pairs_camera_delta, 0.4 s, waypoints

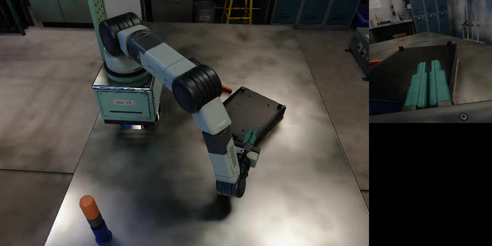R 238 38 1001, 43 -67 60, 90 29 -33, 6. Camera 831, -1 -71 -71

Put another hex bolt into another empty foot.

position x=-1 y=+2 z=+3 grip=-2
